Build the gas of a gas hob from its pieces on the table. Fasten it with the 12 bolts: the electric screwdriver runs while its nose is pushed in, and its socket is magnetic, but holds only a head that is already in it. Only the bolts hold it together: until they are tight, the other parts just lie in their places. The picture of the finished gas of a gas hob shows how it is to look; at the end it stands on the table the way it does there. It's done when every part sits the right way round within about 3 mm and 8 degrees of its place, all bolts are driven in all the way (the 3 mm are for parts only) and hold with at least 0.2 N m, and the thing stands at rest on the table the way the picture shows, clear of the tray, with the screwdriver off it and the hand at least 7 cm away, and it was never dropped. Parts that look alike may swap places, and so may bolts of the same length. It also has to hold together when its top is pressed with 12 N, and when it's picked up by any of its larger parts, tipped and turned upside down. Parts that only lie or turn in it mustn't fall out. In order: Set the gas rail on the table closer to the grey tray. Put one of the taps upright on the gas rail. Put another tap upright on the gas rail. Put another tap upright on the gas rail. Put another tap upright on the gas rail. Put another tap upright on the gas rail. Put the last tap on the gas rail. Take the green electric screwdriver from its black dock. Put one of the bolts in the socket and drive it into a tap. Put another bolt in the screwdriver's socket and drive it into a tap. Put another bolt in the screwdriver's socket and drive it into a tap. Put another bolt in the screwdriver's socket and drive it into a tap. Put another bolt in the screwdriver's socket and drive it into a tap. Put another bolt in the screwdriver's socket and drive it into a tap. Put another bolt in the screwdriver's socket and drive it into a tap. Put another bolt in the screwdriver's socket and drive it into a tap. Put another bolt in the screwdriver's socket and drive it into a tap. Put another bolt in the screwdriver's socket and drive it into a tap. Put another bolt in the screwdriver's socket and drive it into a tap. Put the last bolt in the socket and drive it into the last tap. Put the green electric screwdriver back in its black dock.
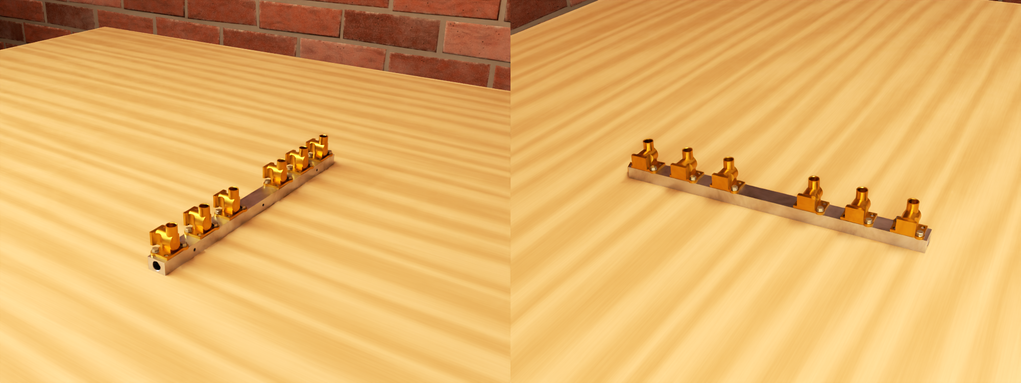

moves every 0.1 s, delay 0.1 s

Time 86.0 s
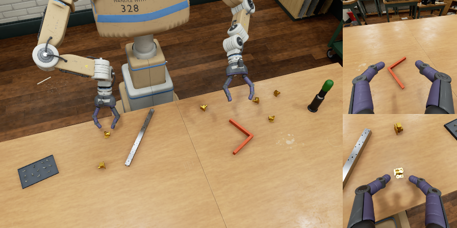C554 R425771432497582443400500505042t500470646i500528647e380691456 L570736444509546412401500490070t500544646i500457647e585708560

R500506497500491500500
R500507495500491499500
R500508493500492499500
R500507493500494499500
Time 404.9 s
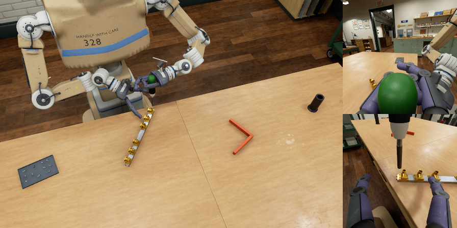C554 R467770462584546472468500405126t500425646i500574646e357748455 L462731451416498446446500584000t500502640i500519573e533742542

L504503499501500501500
L503505499501500501500
L500507500
L499507501
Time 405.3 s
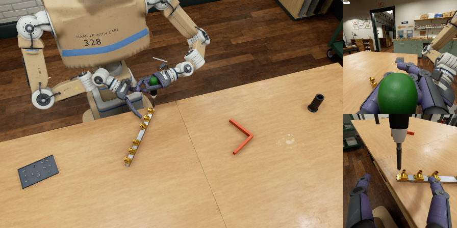C554 R467770462584546472468500405126t500425646i500574646e357748455 L464733450416496446446497584000t500502640i500519573e533742543

L498506500
L498503500
L498501500
L498500500
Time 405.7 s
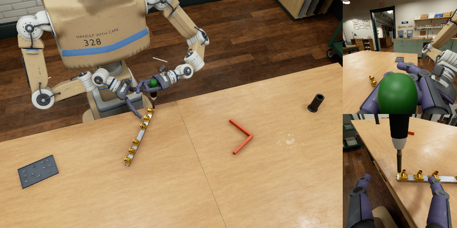C554 R467770462584546472468500405126t500425646i500574646e357748455 L463735450416496446446497584000t500502640i500519573e532743543

hold
hold
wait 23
L498499500
L498500500
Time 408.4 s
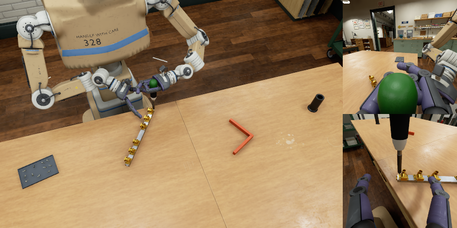C554 R467770462584546472468500405126t500425646i500574646e357748455 L463736450416496446446497584000t500502640i500519573e532743543

L498500500
L499500501
L499501501
hold
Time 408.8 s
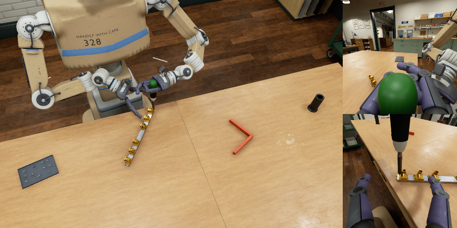C554 R467770462584546472468500405126t500425646i500574646e357748455 L463737450416496446446497584000t500502640i500519573e532743543

hold
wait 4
L499499500
L499500500
L499501501
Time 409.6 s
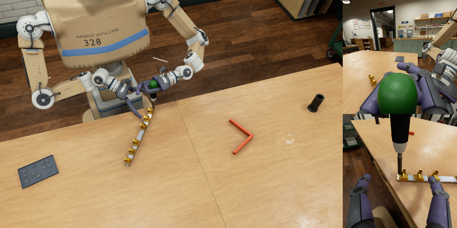C554 R467770462584546472468500405126t500425646i500574646e357748455 L463737450416496446446497584000t500502640i500519573e531743543

L498501501
L498502501
L499503500
L499504500
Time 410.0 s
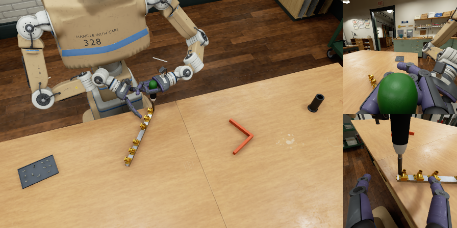C554 R467770462584546472468500405126t500425646i500574646e357748455 L463738450416497446446497584000t500502640i500519573e531744543

L499503501
L499503501
hold
hold
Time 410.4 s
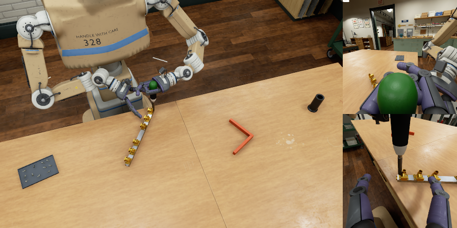C554 R467770462584546472468500405126t500425646i500574646e357748455 L463739450416498446446497584000t500502640i500519573e531743543

L499502501
hold
L499502501
hold
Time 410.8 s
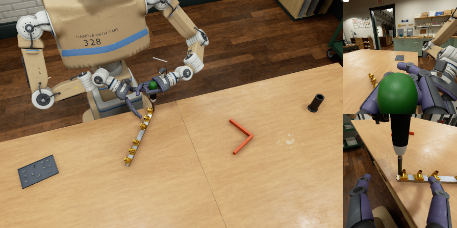C554 R467770462584546472468500405126t500425646i500574646e357748455 L463739450416498446446497584000t500502640i500519573e531743543

L499502501
hold
L499503501
hold
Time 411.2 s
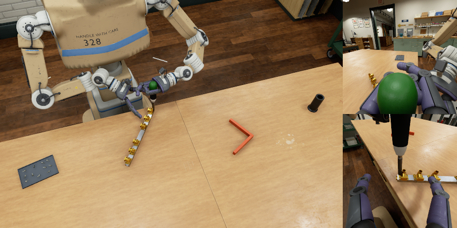C554 R467770462584546472468500405126t500425646i500574646e357748455 L463739450416498446446497584000t500502640i500519573e531743543

hold
hold
hold
hold
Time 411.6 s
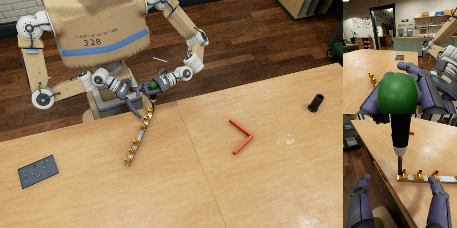C554 R467770462584546472468500405126t500425646i500574646e357748455 L463739449416498446446497584000t500502640i500519573e531743543

L499502501
hold
L499503501
hold
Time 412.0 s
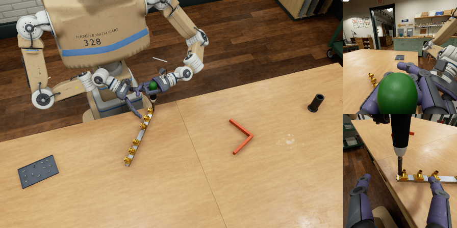C554 R467770462584546472468500405126t500425646i500574646e357748455 L463739449416498446446497584000t500502640i500519573e531744543

hold
hold
hold
L500503501
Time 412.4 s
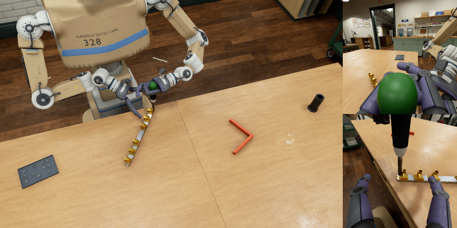C554 R467770462584546472468500405126t500425646i500574646e357748455 L463740449416498446446497584000t500502640i500519573e531744543

hold
hold
L499502502
hold
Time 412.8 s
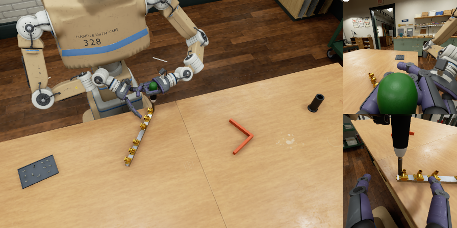C554 R467770462584546472468500405126t500425646i500574646e357748455 L463740449416498446446497584000t500502640i500519573e531744543

hold
L499502501
hold
hold
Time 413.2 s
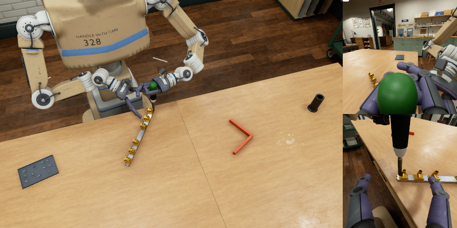C554 R467770462584546472468500405126t500425646i500574646e357748455 L463740450416498446446497584000t500502640i500519573e531744543

hold
hold
hold
Li500471446
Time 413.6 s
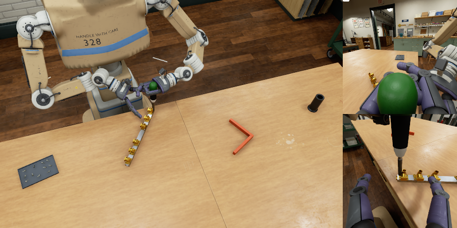C554 R467770462584546472468500405126t500425646i500574646e357748455 L463740449416498446446497584000t500501640i500519573e531744543

Li500470448
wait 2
Li500471446
Li500470448
R497496501 L500502501499498501500
R495492503 L500501500499496501500i500471446
R493490503 L499480499500496501500i500470448
R492490503e497497496 L499450500
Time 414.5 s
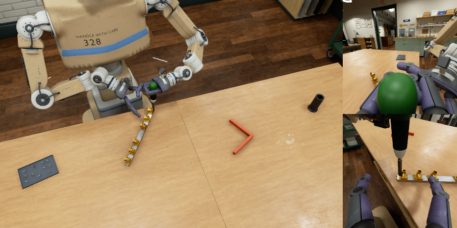C554 R466768463584546472469500405126t500425646i500574646e357748455 L463739449418498443443497582000t500501640i500519573e531744544

R494492502500500500500 L499447500i500471446
R497495502 L498472501i500470448
hold
Li500471446
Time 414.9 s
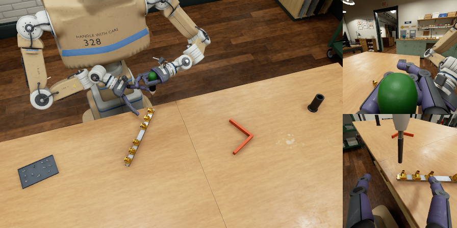C554 R464766463584547472469500405126t500425646i500574646e356747454 L463725449418497442442497582000t500501640i500519572e533741541

Li500470448
hold
Li500471446
L499498501i500470448
hold
Li500471446
Li500470448
hold
Li500471446
Li500470448
hold
Li500471446
Li500470448
hold
Li500471446
Li500470448
hold
Li500471446
Li500470448
hold
Li500471446
Li500470448
hold
Li500471446
Li500470448
hold
Li500471446
Li500470448
hold
Li500471446
Li500470448
hold
Li500471446
Li500470448
hold
Li500471446
R496499499499499501500 Li500470448
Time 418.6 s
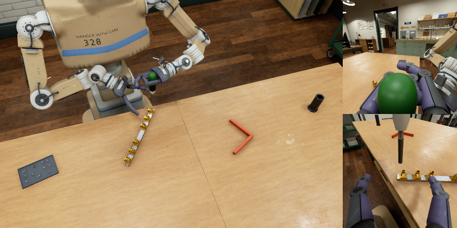C554 R465766463584547472469500405126t500425646i500574646e356748454 L463724449418496442442497582000t500501640i500519572e533742542

R491499494498498503500
R483499487496496506500 L496498501499500498500i500471446
R475500479494494510500 L490496501497501496500i500470448
R467501473492492513500e473460463 L479494503494503492500
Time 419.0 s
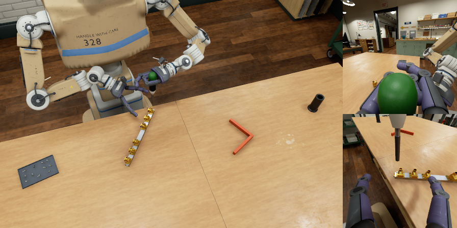C554 R461766460583549473471496404126t500425646i500574646e352745450 L463724449418497442442498582000t500501640i500519572e533742542

R461503468491491515500 L465493505490505487500i500471446
R459504466491490516500t500511500i500489500 L455494507486506483500i500470448
R458505465491489517500t500513500i500488500e482449471 L450498510483507480500
R458505465492488517500t500512500i500488500 L448503512481508479500i500471446
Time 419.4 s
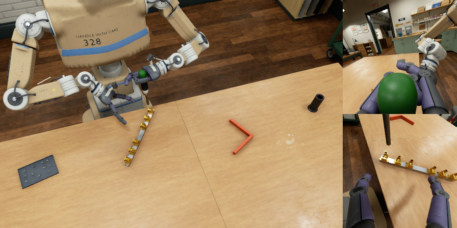C554 R447767448575561476485479403126t500427646i500572647e341728437 L450723451415502447448518584000t500501640i500519572e530742534

R459504466493488517500t500508500i500489500 L448509513480510478500i500470448
R459503466493487517500t500506500i500488500 L450514513479512477500
R460502466494487516500t500505500i500489500 L454521512478513477500i500471446
R460503465494486516500t500505500i500489500 L457527512476515478500i500470448
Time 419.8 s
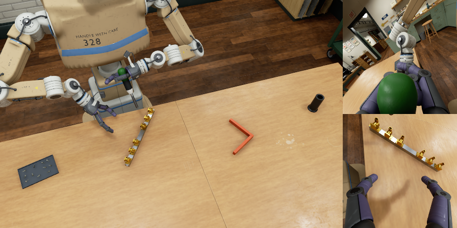C554 R430769434564574480508468406098t500441646i500556647e332712431 L429727455411513457470554579000t500501640i500519572e523743522

R461503466495486515500t500506500i500489496 L464533511475516479500
R461502466495486515500t500507500i500488493 L470539509475517479500i500471446
R462502466495486515500t500508500i500488487e493480499 L476544506474518480500i500470448
R462502466496485515500t500508498i500488487 L481547503474519481500
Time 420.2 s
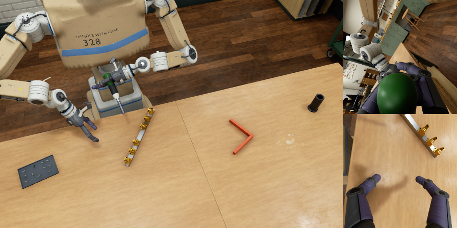C554 R413771420550585485533465412077t500448646i500542644e324703432 L413741460408526470506583556000t500501640i500519572e515743514

R462502466496484515500t500508495i500489490 L487548499475520483500i500471446
R463502466497484514500t500508492i500490495 L492542497479517486500i500470448
R463502466498485514500t500509489i500491498 L496530497485513489500
R463502467498485513500t500512488i500488500 L498517499491508493500i500471446
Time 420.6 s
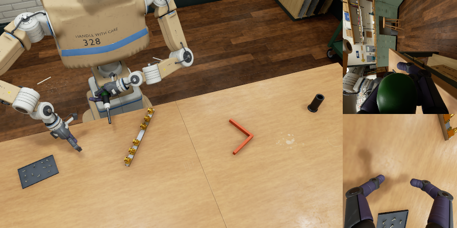C554 R396773405535593490558470425053t500459642i500528631e323697432 L406760460409538483535592519000t500501640i500519572e510741509

R462502467498484514500t500510491i500488500 L500507499495504496500i500470449
R462503467499483514500t500508495i500489500 Li500470448
R464503467500483513500t500505499i500495500e527486489 Li500471446
R463503466501483513500t500505500i500497500 Li500470449e502499498
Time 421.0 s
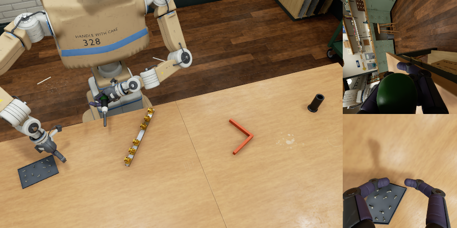C554 R380775392520598495578481441027t500471630i500515631e327693429 L406766459410542487541591508000t500501640i500519572e509740506

R464502468500484512500t500507500e538490488 Li500470448
R469502473501486511500t500508500 Li500471446e502501498
R478499480500490508500t500504499i500495498 Li500470449e502502498
R487501489499494506500t500506497i500489494e524504496 Li500470448e503506497
